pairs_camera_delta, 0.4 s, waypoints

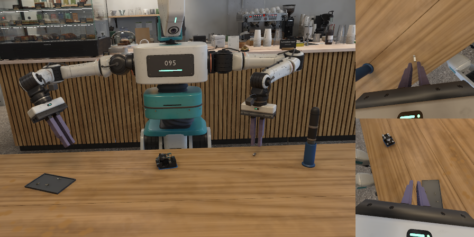R -407 89 1083, 51 86 8, -49 36 -79, 13. L 325 99 1201, 3 95 32, -86 -13 49, 17. Base. Camera 552, -4 -94 -33

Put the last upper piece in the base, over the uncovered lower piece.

R: position x=+86 y=+15 z=-41 rotation rx=-10.1 ry=-15.1 rz=-17.7 | L: position x=+0 y=+1 z=+1 rotation rx=+0.1 ry=+0.0 rz=+0.0 | base forward=+0 left=+0 turn_left=+0.0
